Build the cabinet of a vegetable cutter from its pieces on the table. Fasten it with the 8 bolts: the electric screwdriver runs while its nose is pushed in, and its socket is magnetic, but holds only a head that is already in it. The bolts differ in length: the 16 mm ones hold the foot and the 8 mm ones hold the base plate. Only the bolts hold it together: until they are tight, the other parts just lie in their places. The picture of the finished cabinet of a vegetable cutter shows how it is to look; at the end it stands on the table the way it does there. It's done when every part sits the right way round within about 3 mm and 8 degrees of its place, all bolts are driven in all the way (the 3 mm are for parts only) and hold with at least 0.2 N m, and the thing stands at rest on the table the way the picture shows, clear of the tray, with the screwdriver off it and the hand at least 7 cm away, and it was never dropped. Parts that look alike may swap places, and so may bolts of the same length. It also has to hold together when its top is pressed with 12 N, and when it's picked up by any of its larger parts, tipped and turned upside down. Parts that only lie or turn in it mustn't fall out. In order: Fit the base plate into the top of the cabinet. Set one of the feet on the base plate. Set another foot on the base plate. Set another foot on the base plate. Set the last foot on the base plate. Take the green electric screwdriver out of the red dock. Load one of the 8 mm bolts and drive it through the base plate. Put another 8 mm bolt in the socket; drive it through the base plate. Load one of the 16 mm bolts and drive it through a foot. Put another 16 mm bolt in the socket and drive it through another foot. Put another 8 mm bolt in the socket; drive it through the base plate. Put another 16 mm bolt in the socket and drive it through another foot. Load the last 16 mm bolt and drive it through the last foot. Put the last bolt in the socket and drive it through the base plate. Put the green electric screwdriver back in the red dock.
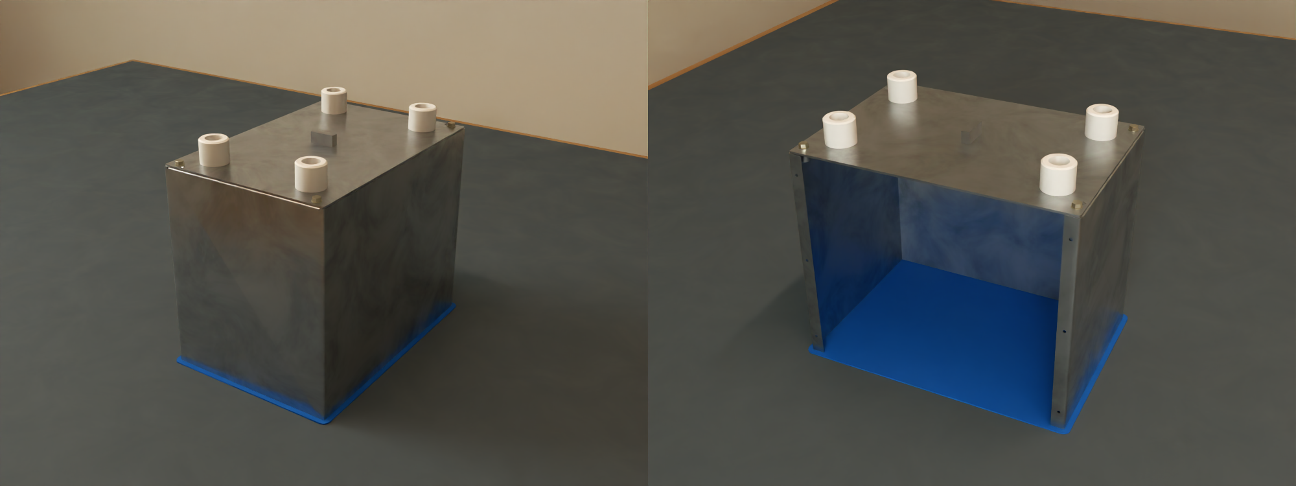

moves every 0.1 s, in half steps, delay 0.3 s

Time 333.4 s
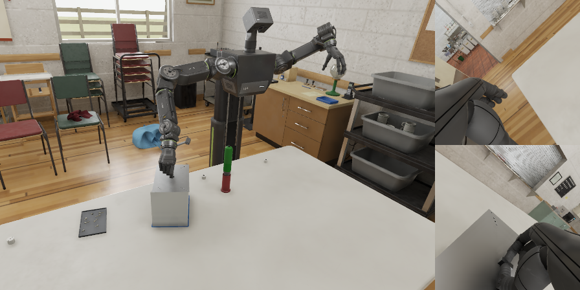C526 R466657491502598478505478403000t514531591i516546591m506538553r492536547l482535543e450580586 L652566611500600500447500585080t513510603i518411604m503410605r489410602l476412586e668540700

hold
hold
hold
R500498503497500500500
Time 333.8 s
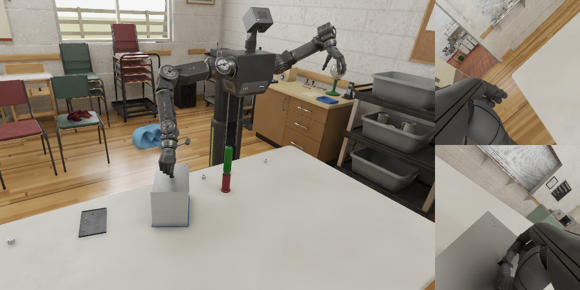C526 R466657491502597476506475403000t514531591i516546592m506538553r492536547l482535543e450580586 L652566611500600500447500585080t513510603i518411604m503410605r489410602l476412586e668540700

hold
hold
hold
hold
